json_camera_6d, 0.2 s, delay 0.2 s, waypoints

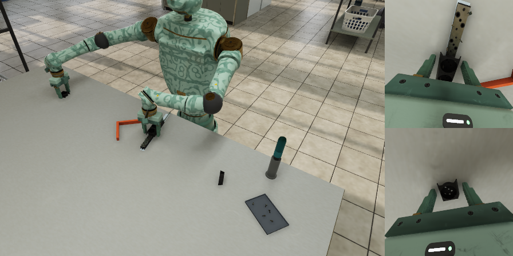R -767 -206 1568, -2 77 63, 26 -61 75, 64. L -201 21 1295, -2 77 63, -95 -22 24, 62. Base. Camera 866, 3 -77 -63
{"right": {"position": [-0.767, -0.206, 1.568], "rotation": [-0.965, -0.183, 0.186, 0.260, -0.606, 0.752], "gripper": 0.064}, "left": {"position": [-0.201, 0.021, 1.295], "rotation": [-0.322, 0.595, -0.736, -0.946, -0.221, 0.236], "gripper": 0.062}, "base": [0.000, 0.000, 0.000]}

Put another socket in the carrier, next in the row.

{"right": {"position": [-0.767, -0.206, 1.568], "rotation": [-0.966, -0.180, 0.185, 0.257, -0.605, 0.754], "gripper": 0.026}, "left": {"position": [-0.200, 0.021, 1.295], "rotation": [-0.318, 0.597, -0.737, -0.948, -0.219, 0.231], "gripper": 0.062}, "base": [0.000, 0.000, 0.000]}
